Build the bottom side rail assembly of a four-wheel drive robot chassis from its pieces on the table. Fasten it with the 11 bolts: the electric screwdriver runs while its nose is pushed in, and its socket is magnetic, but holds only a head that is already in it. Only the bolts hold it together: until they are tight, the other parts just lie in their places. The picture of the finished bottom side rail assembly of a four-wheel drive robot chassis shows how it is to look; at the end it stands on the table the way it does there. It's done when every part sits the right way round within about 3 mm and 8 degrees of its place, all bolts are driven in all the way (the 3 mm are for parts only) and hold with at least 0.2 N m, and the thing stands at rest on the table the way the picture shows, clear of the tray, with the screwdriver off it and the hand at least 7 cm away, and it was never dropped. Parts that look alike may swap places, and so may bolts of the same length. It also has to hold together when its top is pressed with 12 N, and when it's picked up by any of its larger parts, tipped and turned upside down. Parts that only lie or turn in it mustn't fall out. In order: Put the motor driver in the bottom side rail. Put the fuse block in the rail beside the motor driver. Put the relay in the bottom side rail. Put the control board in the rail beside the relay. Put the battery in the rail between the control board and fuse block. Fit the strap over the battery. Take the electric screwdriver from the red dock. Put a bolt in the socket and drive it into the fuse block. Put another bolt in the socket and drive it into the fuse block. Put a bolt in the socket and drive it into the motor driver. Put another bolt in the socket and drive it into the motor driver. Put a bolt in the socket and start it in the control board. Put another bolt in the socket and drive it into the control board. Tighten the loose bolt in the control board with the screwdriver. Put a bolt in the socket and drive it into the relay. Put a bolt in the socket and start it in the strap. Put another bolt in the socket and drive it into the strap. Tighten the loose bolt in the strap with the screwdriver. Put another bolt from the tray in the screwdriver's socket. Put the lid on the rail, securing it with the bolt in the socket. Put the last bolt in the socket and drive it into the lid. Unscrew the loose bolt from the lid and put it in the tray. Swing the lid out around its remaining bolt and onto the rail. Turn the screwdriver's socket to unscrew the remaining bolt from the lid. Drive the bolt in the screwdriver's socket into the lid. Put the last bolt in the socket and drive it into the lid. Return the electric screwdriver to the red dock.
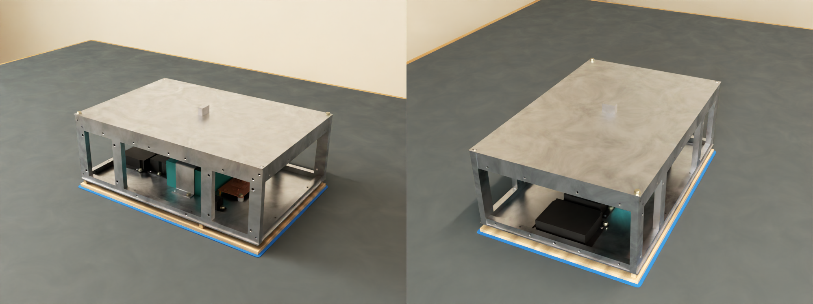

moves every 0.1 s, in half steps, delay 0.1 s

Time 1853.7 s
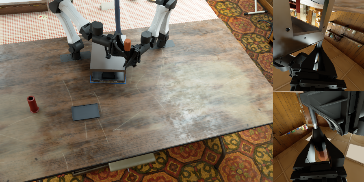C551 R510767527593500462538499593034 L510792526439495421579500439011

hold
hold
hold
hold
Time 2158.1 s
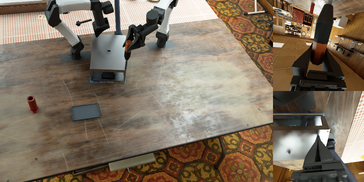C551 R463796593519598505476500597000 L510754523423523440562506422036

hold
hold
hold
hold
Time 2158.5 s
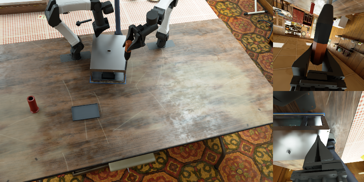C551 R463796593519598505476500597000 L510754523423523440562506422036

hold
hold
hold
hold
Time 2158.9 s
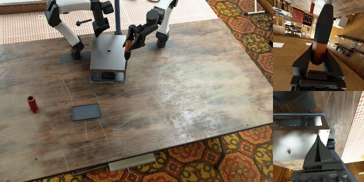C551 R463796593519598505476500597000 L510754523423523440562506422036

hold
L603490411498422504500
hold
hold
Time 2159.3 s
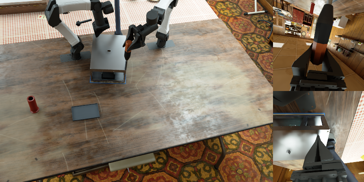C551 R463796593519598505476500597000 L510754523423523440562506422036

hold
hold
hold
hold
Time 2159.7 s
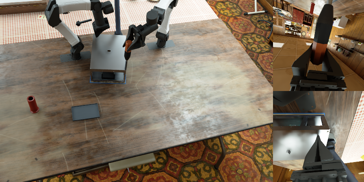C551 R463796593519598505476500597000 L510754523423523440562506422036

hold
hold
hold
hold
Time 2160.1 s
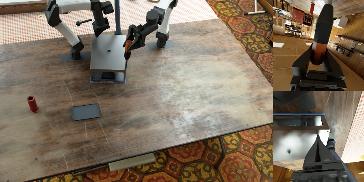C551 R463796593519598505476500597000 L510754523423523440562506422036

hold
hold
hold
L604490409
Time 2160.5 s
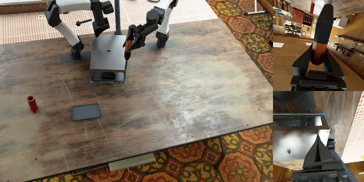C551 R463796593519598505476500597000 L510754523423523440562506422036

L607490408498420504500
L610490406496416503500
L614488403496414503500
L618488398495412502500
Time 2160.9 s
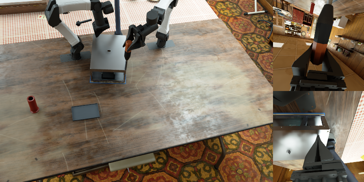C551 R463796593519598505476500597000 L510754523423523440562506422036

hold
L618486400
hold
hold
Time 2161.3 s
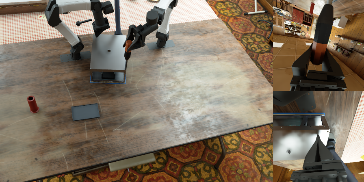C551 R463796593519598505476500597000 L510754523423523440563506422036

hold
hold
hold
hold
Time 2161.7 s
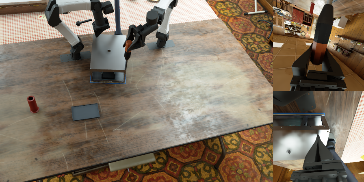C551 R463796593519598505476500597000 L510754523423523440563506422036

hold
hold
hold
hold
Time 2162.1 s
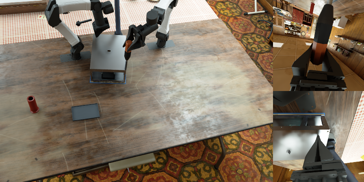C551 R463796593519598505476500597000 L510754523423523440563506422036

hold
hold
hold
hold
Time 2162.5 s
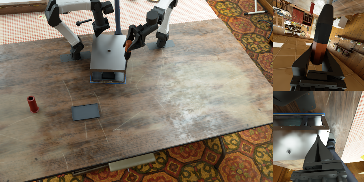C551 R463796593520598505476500597000 L510754523423523440563506422036

hold
hold
hold
hold
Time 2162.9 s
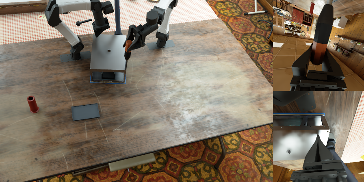C551 R463796593520598505476500597000 L510754523423523440563506422036

hold
hold
hold
hold
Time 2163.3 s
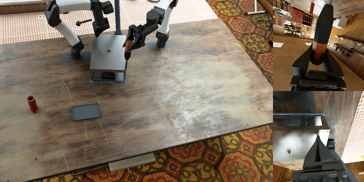C551 R463796593520598505476500597000 L510754523423523440563506422036

hold
hold
hold
hold
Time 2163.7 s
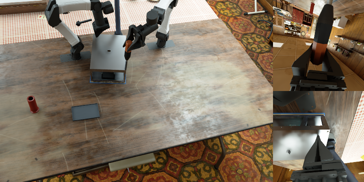C551 R463796593520598505476500597000 L510754523423523440563506422036

hold
hold
hold
hold
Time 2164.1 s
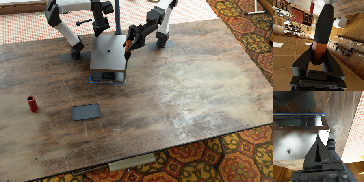C551 R463796593520598505476500597000 L510754523423523440563507422036

hold
hold
hold
hold
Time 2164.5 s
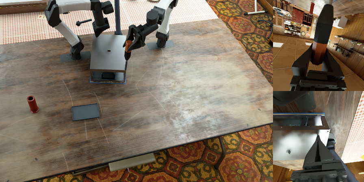C551 R463796593520598505476500597000 L510754523423523440563507422036

hold
hold
hold
hold
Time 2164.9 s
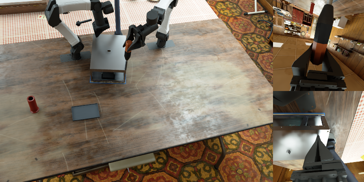C551 R463796593520598505476500597000 L510754523423523440563507422036

hold
hold
L618486398493412501500
L622486396493410501500
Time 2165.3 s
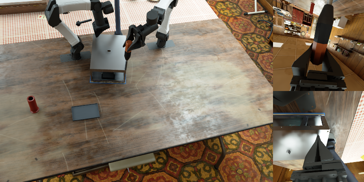C551 R463796593520598505476500597000 L510754523423523440563507423036

L626484396493408501500
L627484394491406500500
L630484393491404500500
hold
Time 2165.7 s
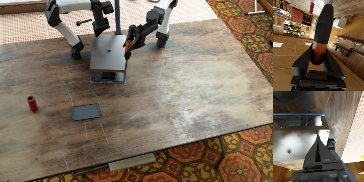C551 R463796593520598505476500597000 L510754523424523439563507423036

hold
hold
hold
hold
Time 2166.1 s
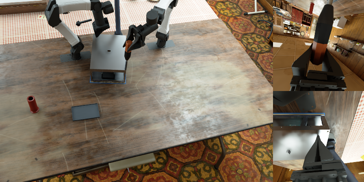C551 R463796593520598505476500597000 L510754523424523439564507423036

hold
hold
hold
hold
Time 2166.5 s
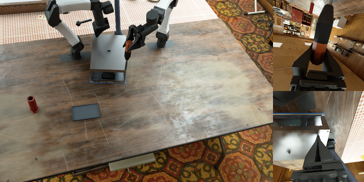C551 R463796593520598505476500597000 L510754523424523439564507423036

hold
hold
hold
hold
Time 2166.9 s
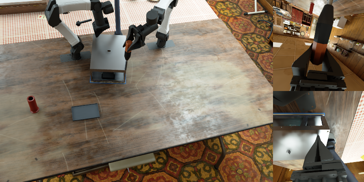C551 R463796593520598505476500597000 L510754523424523439564507423036

hold
hold
hold
hold
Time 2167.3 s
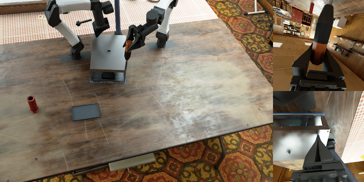C551 R463796593520598505476500597000 L510754523424523439564507423036

hold
hold
hold
hold
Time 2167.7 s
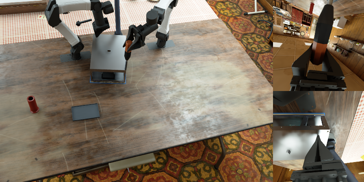C551 R463796593520598505476500597000 L510754523424523439564507423036

hold
hold
hold
hold
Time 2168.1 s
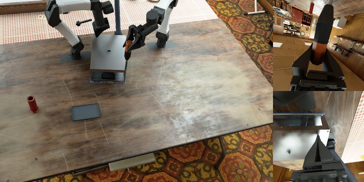C551 R463796593520598505476500597000 L510754523424523439564507423036

hold
hold
hold
hold
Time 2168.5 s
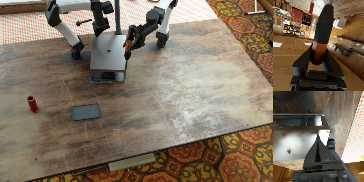C551 R463796593520598505476500597000 L510754523424524439564507423036

hold
hold
hold
hold
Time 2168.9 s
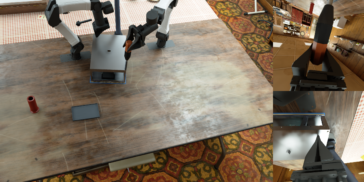C551 R463796593520598505476500597000 L510754523424524439564507423036

hold
hold
hold
hold
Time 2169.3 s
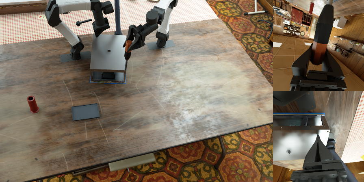C551 R463796593520598505476500597000 L510754523424524439564507423036

hold
hold
hold
hold
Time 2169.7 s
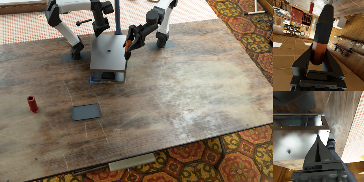C551 R463796593520598505476500597000 L510754523424524439564507423036

hold
L633482392
L636482390489402499500
L637482388489400499500
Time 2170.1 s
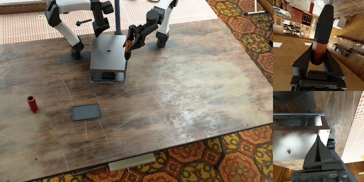C551 R463796593520598505476500597000 L510754523424524439564508423036

L640480387487398498500
L642480388
hold
hold
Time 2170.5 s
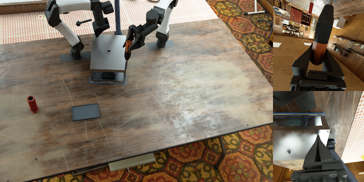C551 R463796593520598505476500597000 L510754523425524438565508424036

hold
hold
hold
hold
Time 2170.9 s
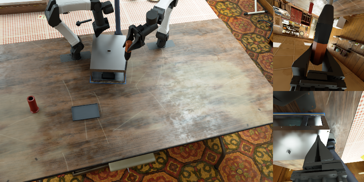C551 R463796593520598505476500597000 L510754523425524438565508424036

hold
hold
hold
hold
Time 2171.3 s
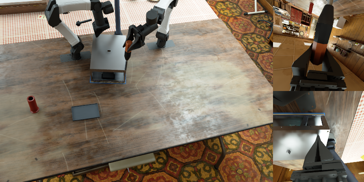C551 R463796593520598505476500597000 L510754523425524438565508424036

hold
hold
hold
hold
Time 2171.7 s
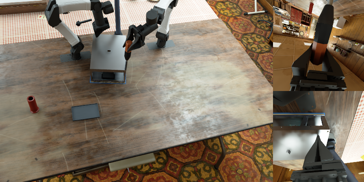C551 R463796593520598505476500597000 L510754523425524438565508424036

hold
hold
hold
hold
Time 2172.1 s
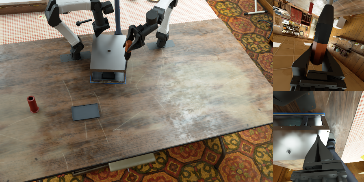C551 R463796593520598505476500597000 L510754523425524438565508424036

hold
hold
hold
hold
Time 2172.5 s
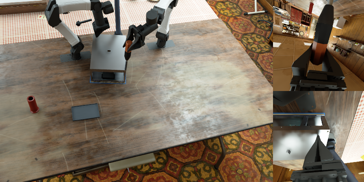C551 R463796593520598505476500597000 L510754523425524438565508424036

hold
hold
hold
hold
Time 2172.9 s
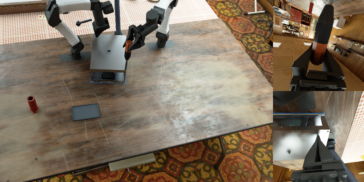C551 R463796593520598505476500597000 L510754523425524438565508424036

hold
hold
hold
hold
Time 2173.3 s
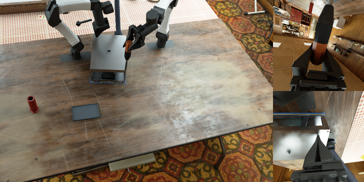C551 R463796593520598505476500597000 L510754523425524438565508424036

hold
hold
hold
hold
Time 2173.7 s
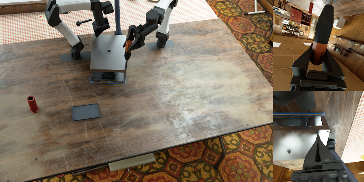C551 R463796593520598505476500597000 L510754523425524438565508424036

hold
hold
hold
hold
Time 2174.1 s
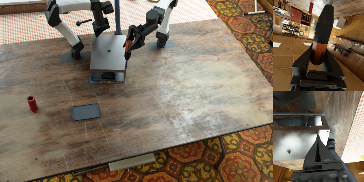C551 R463796593520598505476500597000 L510754523425524438565508424036

hold
hold
hold
hold
